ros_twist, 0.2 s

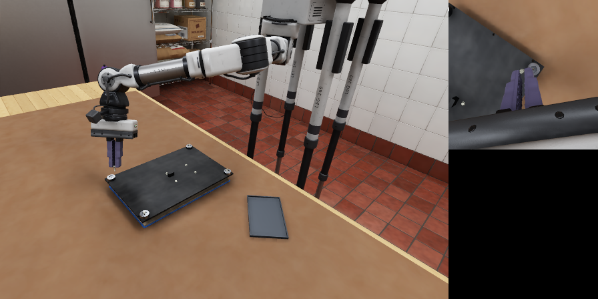R 893 -9 85, 26 26 -93, 73 -68 1, 6. Base. Camera 1101 641 529, -59 -61 -52, -74 67 6

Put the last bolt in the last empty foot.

twist: {linear: {x: 0.023, y: -0.040, z: -0.056}, angular: {x: 0.11, y: -0.09, z: -0.14}}
gripper: {position: 0.003}
cmd_vel: {linear: {x: 0.000, y: 0.000}, angular: {z: 0.00}}
